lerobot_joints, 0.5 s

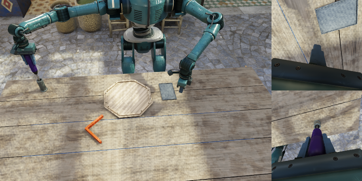R joints 71 82 -58 47 -100 96 -35, 352 -724 244, 5 0 -100, -1 -100 0, 33. L joints 96 26 -120 77 -78 65 -73, 537 161 114, 0 0 -100, -87 50 0, 0. Torso joints 409. Base. Camera 1358 -194 1064, -66 6 -75, 9 100 0
{"right_j1.pos": 71.3, "right_j2.pos": 81.5, "right_j3.pos": -57.9, "right_j4.pos": 47.2, "right_j5.pos": -99.7, "right_j6.pos": 96.0, "right_j7.pos": -35.3, "right_grip.pos": 30, "left_j1.pos": 95.8, "left_j2.pos": 26.0, "left_j3.pos": -119.7, "left_j4.pos": 77.1, "left_j5.pos": -78.0, "left_j6.pos": 65.0, "left_j7.pos": -73.3, "left_grip.pos": 0, "t1.pos": 409.4, "forward.pos": 0.0, "left.pos": 0.0, "turn_left.pos": 0.0}

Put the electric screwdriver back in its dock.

{"right_j1.pos": 62.5, "right_j2.pos": 82.4, "right_j3.pos": -60.5, "right_j4.pos": 48.4, "right_j5.pos": -92.6, "right_j6.pos": 87.2, "right_j7.pos": -34.5, "right_grip.pos": 0, "left_j1.pos": 95.8, "left_j2.pos": 26.1, "left_j3.pos": -119.7, "left_j4.pos": 77.2, "left_j5.pos": -78.0, "left_j6.pos": 64.9, "left_j7.pos": -73.2, "left_grip.pos": 0, "t1.pos": 409.5, "forward.pos": 0.0, "left.pos": 0.0, "turn_left.pos": 0.0}
